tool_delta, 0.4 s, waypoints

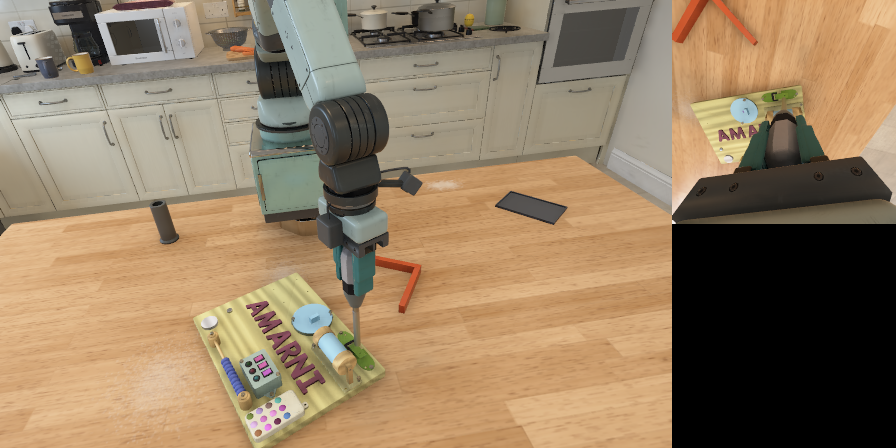R 1 389 460, -1 100 0, 55 0 -83, 34. Camera 575, -4 54 84, 100 7 0

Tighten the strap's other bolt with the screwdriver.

R499530499499500503467
